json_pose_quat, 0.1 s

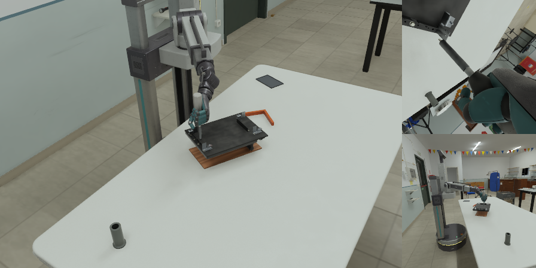R 468 -615 245, -34 -92 -19, 88 -24 -40, 0, tips 36 65 102, 19 32 74, 5 29 74, -8 26 68, -21 27 68. Base. Camera 1290 -1648 1103, -49 66 -57, 82 56 -4
{"arm": {"position": [0.468, -0.615, 0.245], "rotation": [0.247, 0.525, 0.565, -0.586], "gripper": 0.000, "thumb": [0.036, 0.065, 0.102], "index": [0.019, 0.032, 0.074], "middle": [0.005, 0.029, 0.074], "ring": [-0.008, 0.026, 0.068], "little": [-0.021, 0.027, 0.068]}, "base": [0.000, 0.000, 0.000]}

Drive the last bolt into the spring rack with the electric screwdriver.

{"arm": {"position": [0.474, -0.623, 0.228], "rotation": [0.247, 0.525, 0.567, -0.584], "thumb": [0.034, 0.069, 0.099], "index": [0.020, 0.030, 0.068], "middle": [0.005, 0.029, 0.072], "ring": [-0.008, 0.028, 0.056], "little": [-0.018, 0.028, 0.053]}}
